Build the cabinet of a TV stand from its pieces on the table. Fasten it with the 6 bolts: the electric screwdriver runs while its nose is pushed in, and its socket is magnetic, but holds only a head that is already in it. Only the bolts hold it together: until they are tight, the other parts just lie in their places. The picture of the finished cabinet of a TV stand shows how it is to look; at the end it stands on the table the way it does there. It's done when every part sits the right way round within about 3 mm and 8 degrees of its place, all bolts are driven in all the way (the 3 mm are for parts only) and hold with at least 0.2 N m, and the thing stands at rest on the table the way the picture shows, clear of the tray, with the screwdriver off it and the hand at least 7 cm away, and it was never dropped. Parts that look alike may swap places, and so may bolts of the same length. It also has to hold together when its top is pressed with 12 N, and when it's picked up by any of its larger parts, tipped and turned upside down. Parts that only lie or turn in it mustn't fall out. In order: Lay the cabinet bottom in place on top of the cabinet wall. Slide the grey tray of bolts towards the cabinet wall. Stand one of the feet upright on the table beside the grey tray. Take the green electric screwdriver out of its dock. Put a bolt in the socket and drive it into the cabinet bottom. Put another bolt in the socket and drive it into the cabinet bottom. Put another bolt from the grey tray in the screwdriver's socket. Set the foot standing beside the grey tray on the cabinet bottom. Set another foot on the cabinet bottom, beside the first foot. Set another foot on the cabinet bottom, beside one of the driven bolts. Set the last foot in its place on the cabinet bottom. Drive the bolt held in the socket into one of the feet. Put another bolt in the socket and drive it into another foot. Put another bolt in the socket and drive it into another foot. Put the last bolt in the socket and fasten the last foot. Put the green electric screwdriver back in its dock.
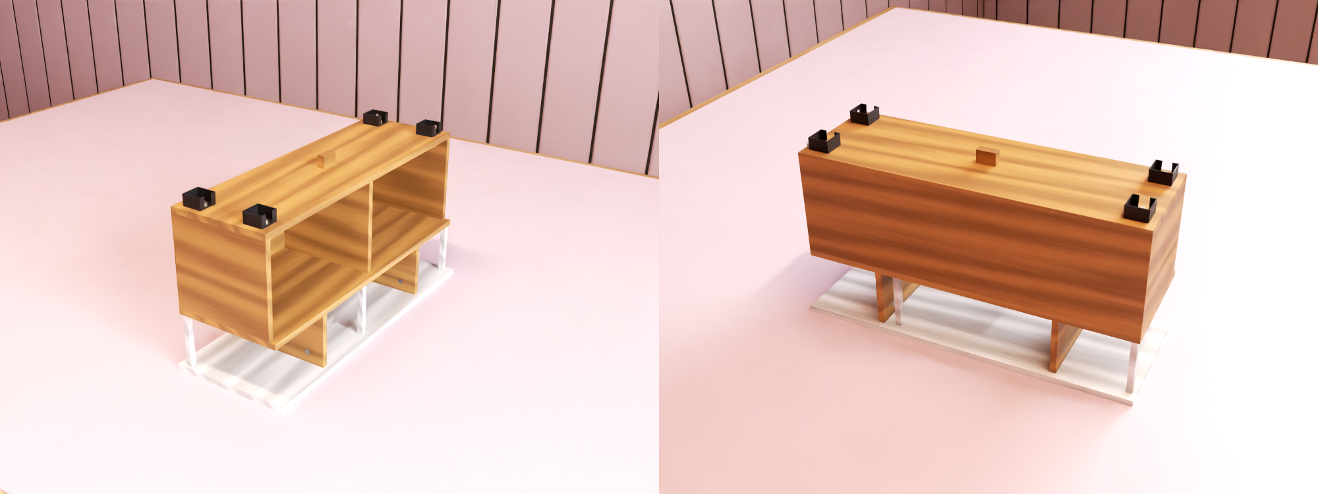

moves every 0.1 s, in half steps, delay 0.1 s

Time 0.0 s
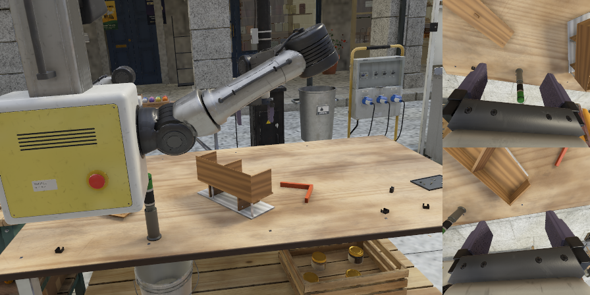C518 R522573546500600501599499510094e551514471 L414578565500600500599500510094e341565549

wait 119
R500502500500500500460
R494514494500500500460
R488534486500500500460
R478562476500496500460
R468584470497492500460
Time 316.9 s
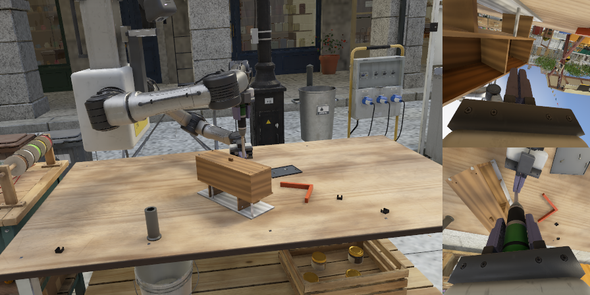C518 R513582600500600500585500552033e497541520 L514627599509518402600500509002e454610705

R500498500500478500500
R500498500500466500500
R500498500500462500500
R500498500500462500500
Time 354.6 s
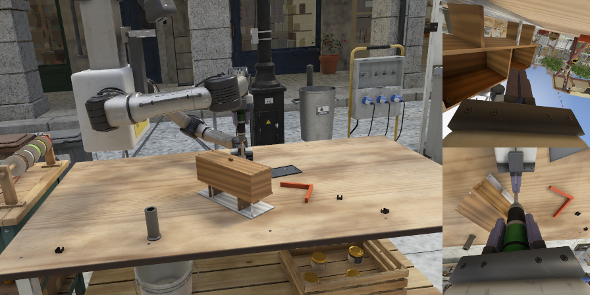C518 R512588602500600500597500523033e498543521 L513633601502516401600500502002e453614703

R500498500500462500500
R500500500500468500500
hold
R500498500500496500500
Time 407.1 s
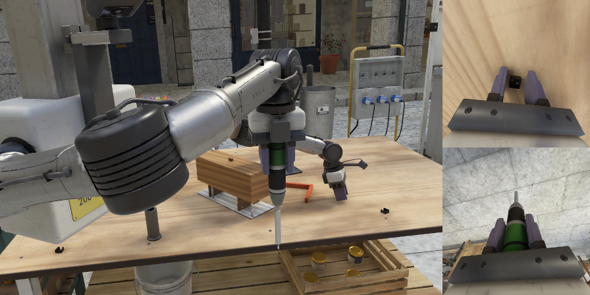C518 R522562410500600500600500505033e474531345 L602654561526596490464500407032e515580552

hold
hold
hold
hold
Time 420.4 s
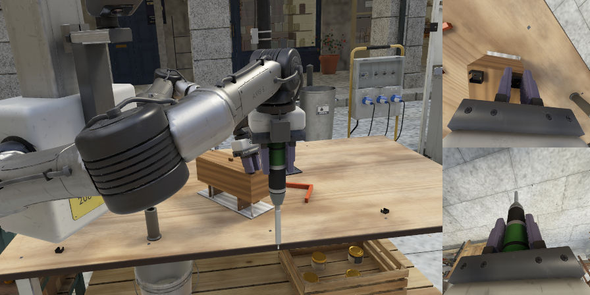C518 R522562410500600500600500505033e474531345 L519613536518596479424500435018e445543589

hold
hold
hold
L501496499
L501484499
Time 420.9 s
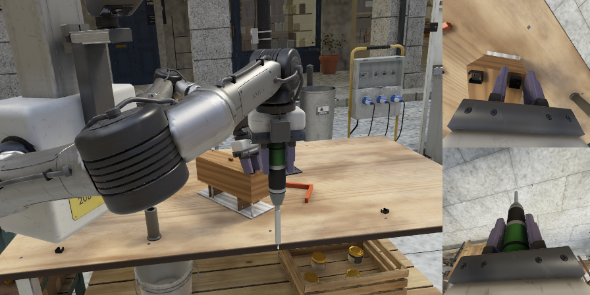C518 R522562410500600500600500505033e474531345 L519614536518596479424500435029e445543589

L501468501
L500448506
L499434516e472498498
L498426534
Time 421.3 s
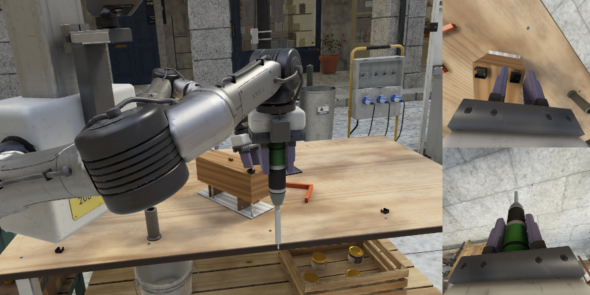C518 R522562410500600500600500505033e474531345 L519607537518596479424500435029e443542589

L497434552
L496456568
L496484568e463502498
L495506551
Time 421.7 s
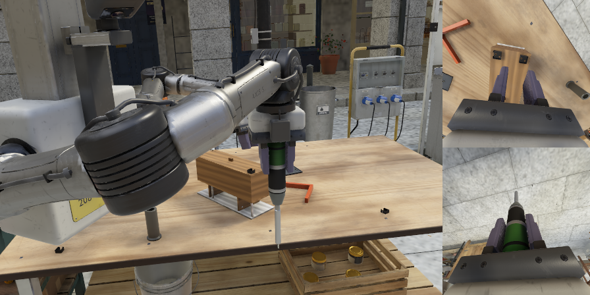C518 R522562410500600500600500505033e474531346 L518594547518596479424500435029e434541588

L496514530
L499510513
hold
hold
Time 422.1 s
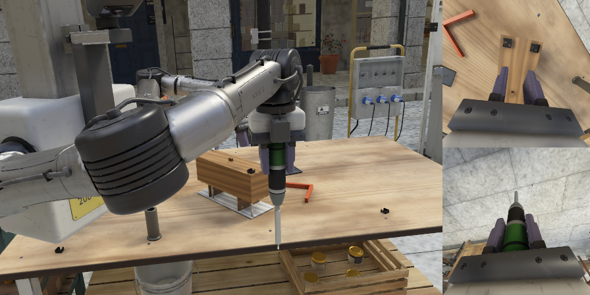C518 R522562410500600500600500505033e474531345 L517596554518596479424500435029e431542588

hold
hold
B501500501
B502498507
B503493516
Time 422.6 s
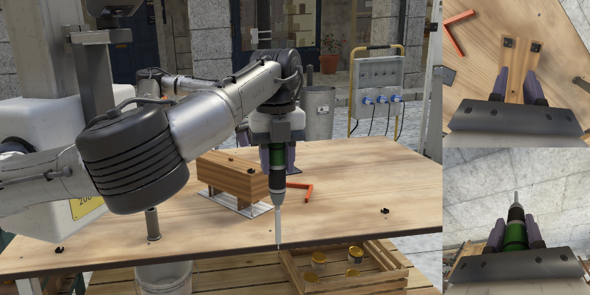C518 R523562410500600500600500505033e474531345 L517596554518596479424500435029e431541588

B506489527
B509485537
B511480547
B513475555
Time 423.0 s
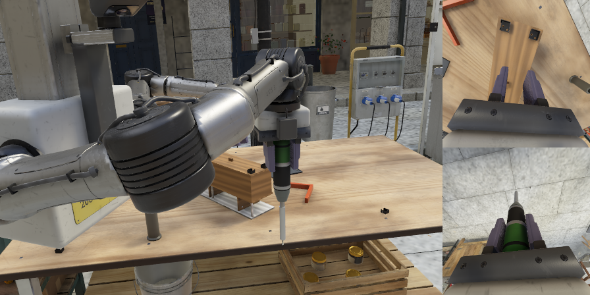C518 R526562414500600500599500514033e482531346 L508596557520596481430500429029e421541584

B514471563
B513467569
B513464575
B512461579
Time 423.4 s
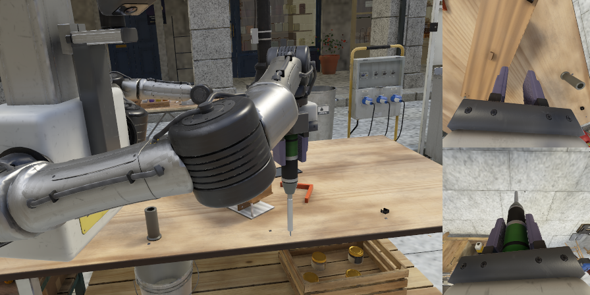C518 R530562422500600500595500532033e499531347 L486596560523596485444500417029e397542571

B510459582
B507457584
B505456584
B503457583
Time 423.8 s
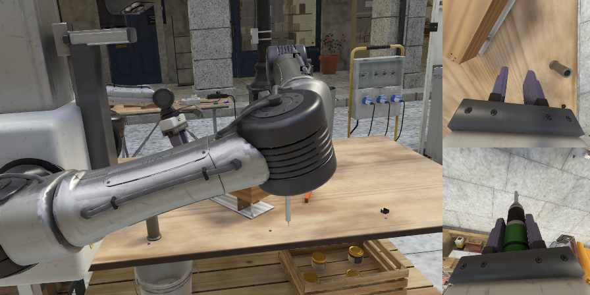C518 R530562433500600499584500554033e518531352 L454596556526596491466500406029e366542546

B500459580
L501500501 B497461576
B495464572
B494468565
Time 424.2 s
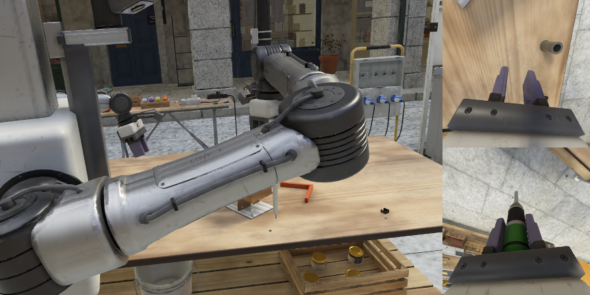C518 R523562442500600499570500571033e531531360 L422596544527596497488500401029e338542514

B494472558
B494477549
B494482540
B495487530
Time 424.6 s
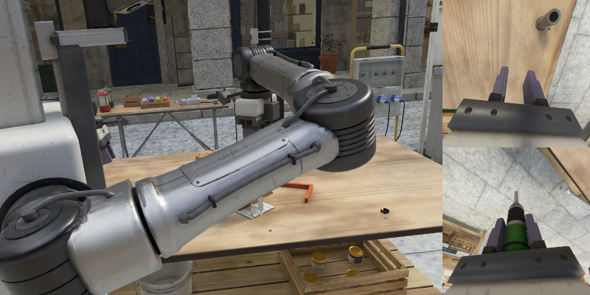C518 R516562447500600499558500582033e536531368 L399596531528596501504500400029e320542487

B496491520
B498496509
hold
hold
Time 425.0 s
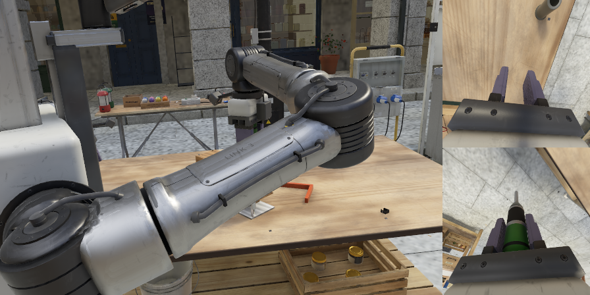C518 R512562448500600500554500584033e537531372 L392596527528596503509500400029e314542476

hold
hold
hold
hold
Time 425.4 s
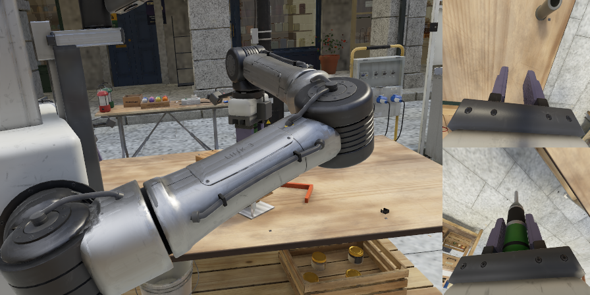C518 R512562448500600500554500584033e537531372 L392596527527596502509500400029e314541476

hold
hold
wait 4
L500502503500500500503
L497514511500498500500
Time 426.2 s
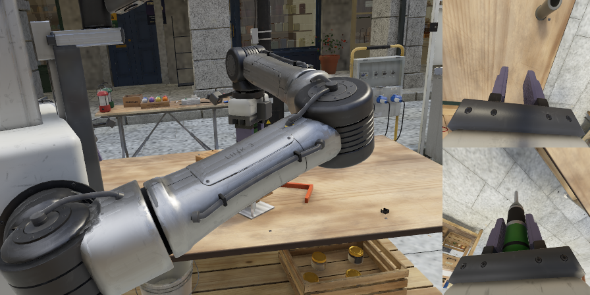C518 R513562448500600500554500584033e537531372 L392596527527596503509500400029e314541476

L496532521499492501500
L486560523499476504500
L478582517499460510500
L470594496496442513500e506496508
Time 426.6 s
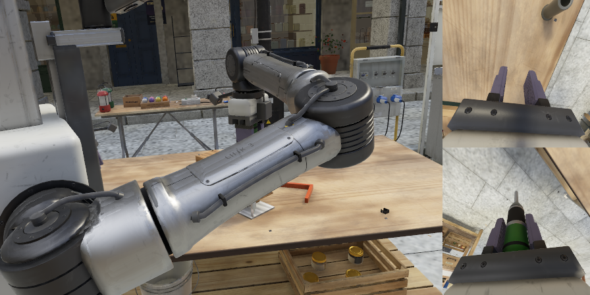C518 R513562448500600500554500584033e537531372 L391603531526597504516499401032e316542478

L466596475495428514500
L465590458493422513500e503500506
L468584450490422513500
L472580445489422512500e505514513
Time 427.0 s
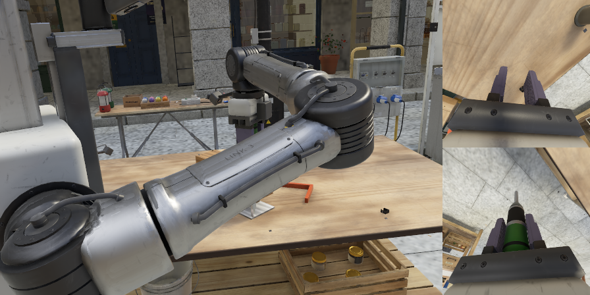C518 R512562448500600500554500584033e537531372 L384622527513599509560499420032e317541480

L473580441486422512500
L475572440486424509500
L478564442486430506500e500524503
L483546457489446503500
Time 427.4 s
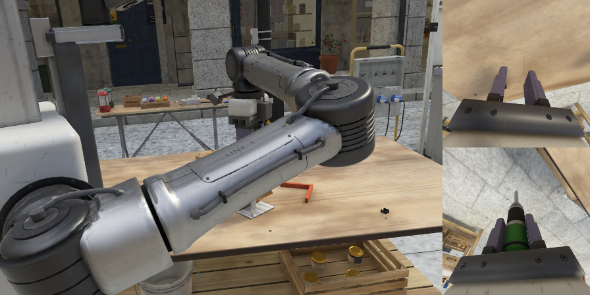C518 R512562448500600500554500584033e538530372 L378639515502600504593500464032e318544483

L489530471493464502500
L495512485497482500500
hold
hold
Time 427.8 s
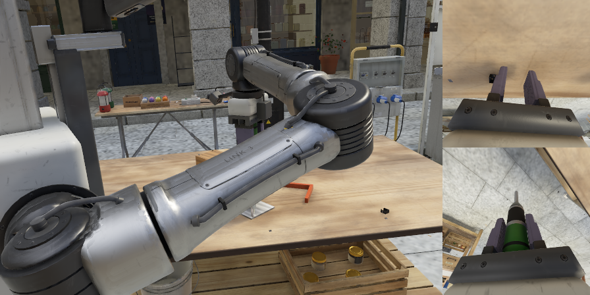C518 R512562448500600500554500584033e537531372 L376646508500600499600500492032e317547483

hold
hold
hold
hold
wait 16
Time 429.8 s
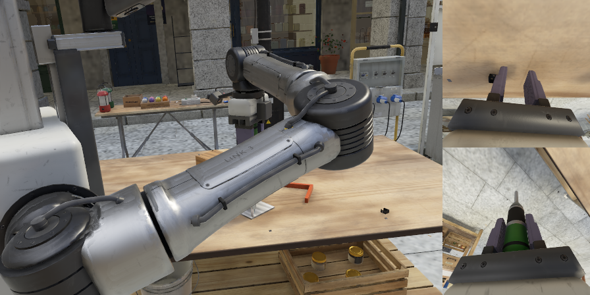C518 R512562448500600500554500584033e537531372 L376646508500600499600500492032e317547483

hold
hold
hold
hold
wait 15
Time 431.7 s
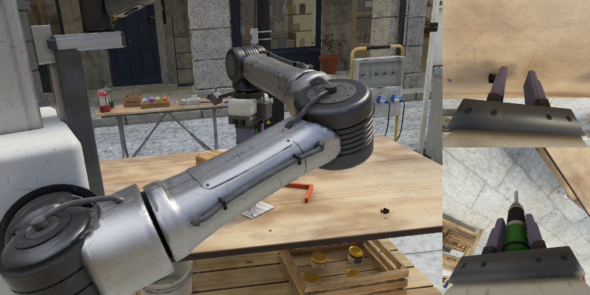C518 R513562448500600500554500584033e537531372 L376646508500600499600500492032e317547483

hold
hold
hold
hold
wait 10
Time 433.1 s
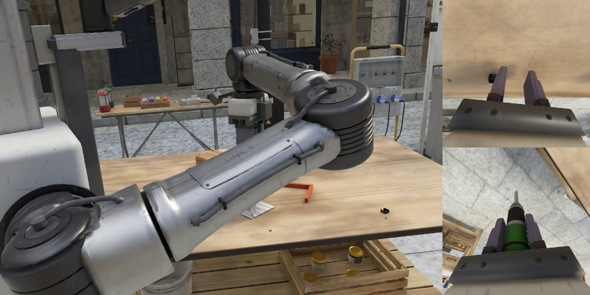C518 R512562448500600500554500584033e537531372 L376646508500600499600500492032e317547483

hold
hold
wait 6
L496502499
L483508489503500500500
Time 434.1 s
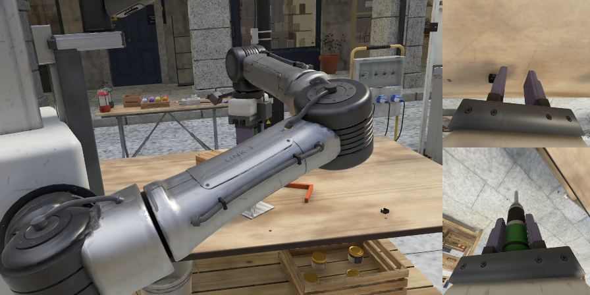C518 R512562448500600500554500584033e537531372 L376646508500600499600500492032e317547483

L467510480506500500500
L454508467508502500500
L451508461510502498500e470488441
L460512461510502498500
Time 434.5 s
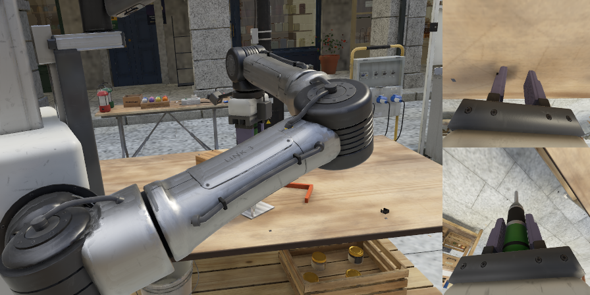C518 R513562448500600500554500584033e537531372 L370648504500600502600500491032e315545478

L472520468507502498500
L488526483
L497528497
L501520501
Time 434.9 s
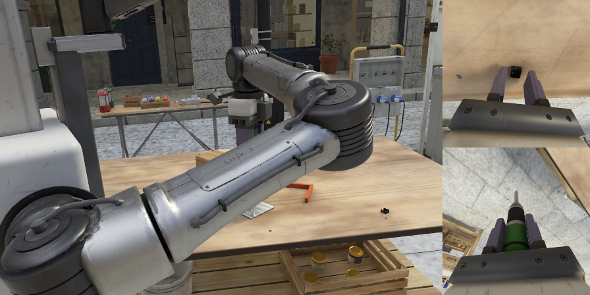C518 R512562448500600500554500584033e537532372 L364651498501600507599499490032e311546470

L500512500
hold
hold
L500500500500500500468
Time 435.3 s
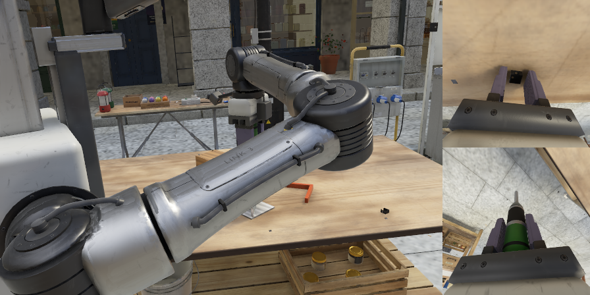C518 R512562448500600500554500584033e537532372 L364655498501600507599499490032e311548471

hold
hold
hold
hold
hold
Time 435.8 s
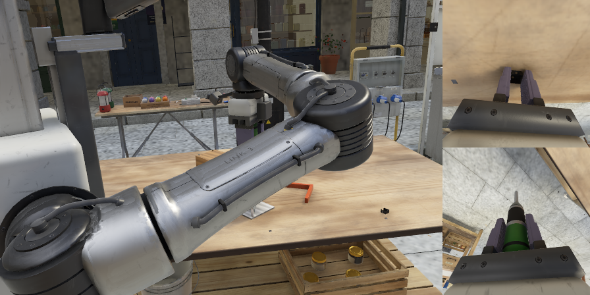C518 R512562448500600500554500584033e537532372 L364655498501600507599499490019e311548471

hold
hold
hold
hold
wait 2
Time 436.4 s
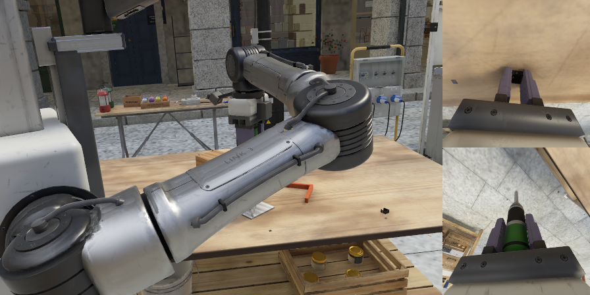C518 R512562448500600500554500584033e537532372 L364655498501600507599499490019e311548471

hold
hold
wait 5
L501492501
L501478501e495488487
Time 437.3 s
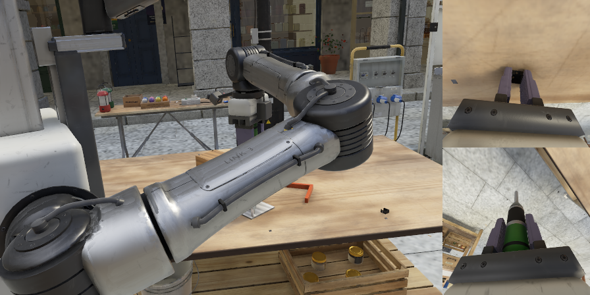C518 R513562448500600500554500584033e537532372 L364654498501600507599499490019e311548471

L503468506
L507464513500502500500
L520464528500506500500
L541462550500510500500
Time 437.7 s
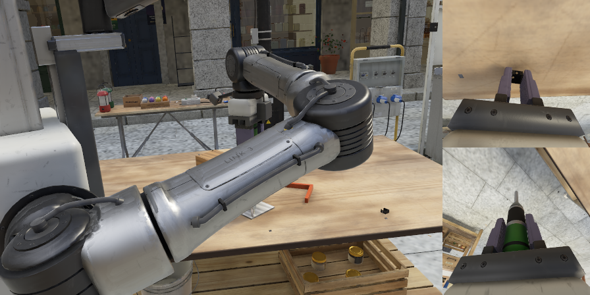C518 R512562448500600500554500584033e537532372 L365648500501600507599500489019e311544470

L557460565500512500500e527496550
L565460574500514500500
L570460575500516500500e531512557
L570462575500516500500
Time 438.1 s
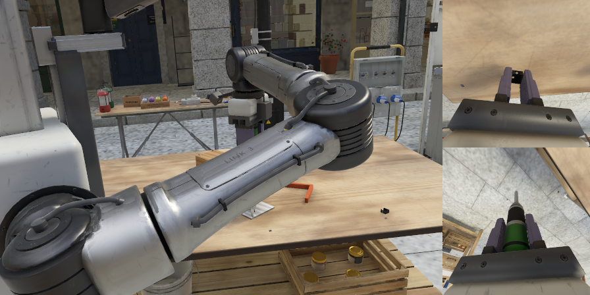C518 R512562448500600500554500584033e537532372 L376640513502600507598500480019e316542479

L572464575503516500500
L572466572503516500500e541522556
L575464572500516500500
L577462570500514500500
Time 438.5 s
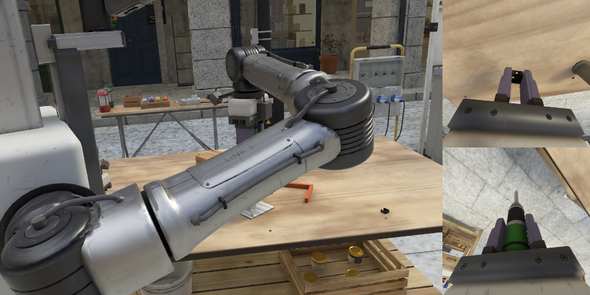C518 R513562448500600500554500584033e537531372 L391632529502600507595500468019e324546491

L577462570500514500500
L578464569500516500500
L578464569500516500500
L579464568501516499500
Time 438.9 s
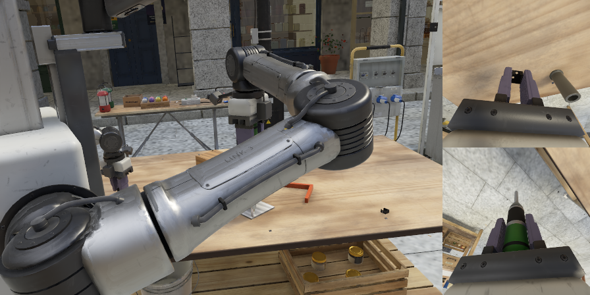C518 R512562448500600500554500584033e537531372 L407624543503600506591500458019e334550503

L579466568501516499500
L581466566500516500500
L581468563501516501500
L581468563501516501500
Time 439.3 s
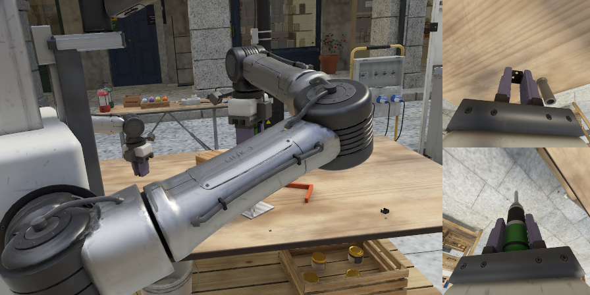C518 R512562448500600500554500584033e537531372 L423617558504600505585499448019e348555514

L582470565501516499500
L586470563501516499500e594512535
L586470560501516501500
L588470562501516501500
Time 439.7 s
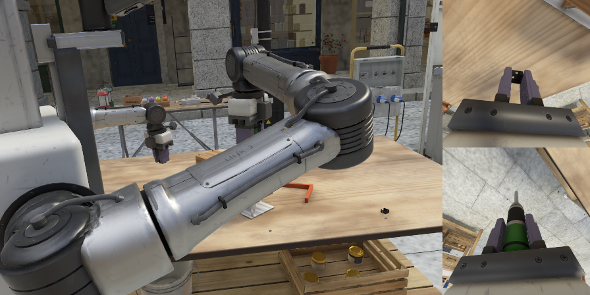C518 R512562448500600500554500584033e537531372 L440610571505600505578499438019e366559523

L588474559501514501500e612504522
L589474560503516500500
L590476559503516500500
L589488555501514499500
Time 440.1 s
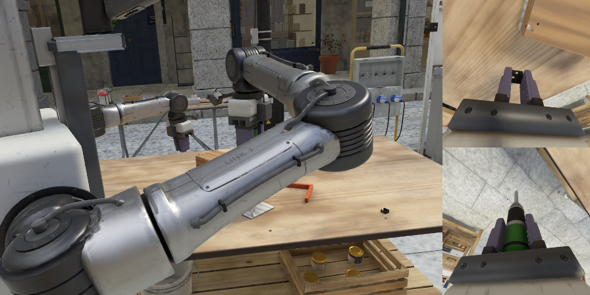C518 R512562448500600500554500584033e537532372 L458605584505600504571500429019e390560528

L577504544503512500500
L550524529503508500500
L524538515501504501500
L506542508
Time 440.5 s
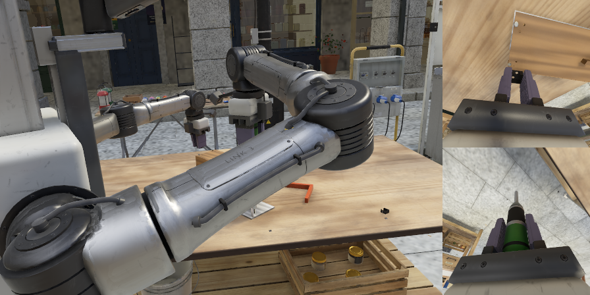C518 R513562448500600500554500584033e537532372 L472607591506600504565499424019e416560526

L502532504
L499516501
L500504500
hold
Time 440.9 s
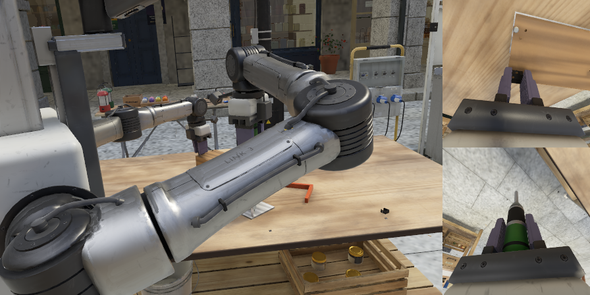C518 R513562448500600500554500584033e537532372 L472612592505600504565500424019e419563525

hold
hold
hold
hold
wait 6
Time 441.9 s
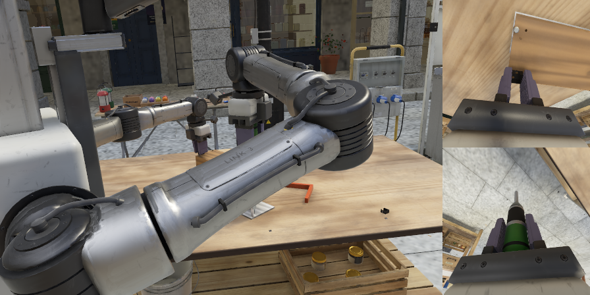C518 R512562448500600500554500584033e537532372 L472612592505600504565500424019e419563525

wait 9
L500502500
L500504500
L500506500
L500506500
L500506500
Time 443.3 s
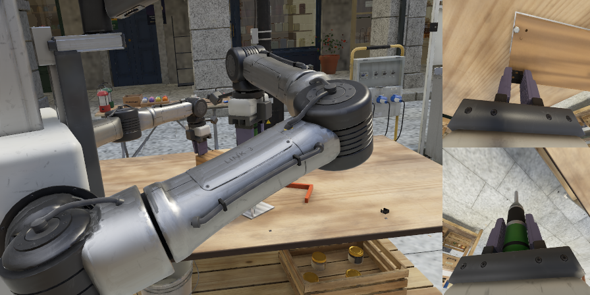C518 R512562448500600500554500584033e537532372 L472613592505600504565500424019e419564525

L501506501
hold
hold
hold
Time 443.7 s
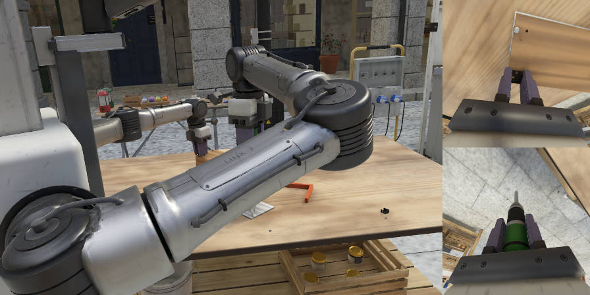C518 R512562448500600500554500584033e537532372 L472614592505600504565500424019e420564525

L500502500
hold
hold
hold
hold
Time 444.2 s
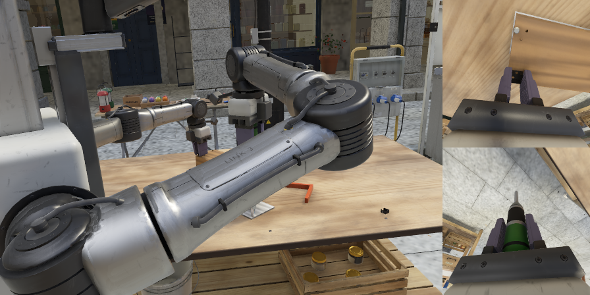C518 R512562448500600500554500584033e537532372 L472614592505600504565500424019e419564525

hold
hold
hold
hold
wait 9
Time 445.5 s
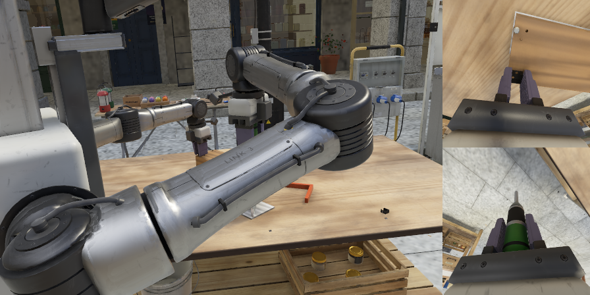C518 R513562448500600500554500584033e537532372 L472614592505600504565500424019e419564525

hold
hold
hold
hold
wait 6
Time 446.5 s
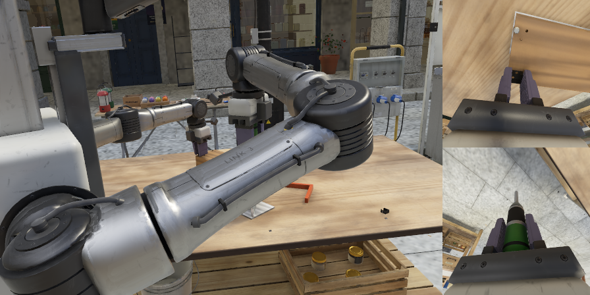C518 R513562448500600500554500584033e537532372 L472614592505600504565500424019e419564525

hold
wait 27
L500502500500500500515
L500502500500500500511
hold
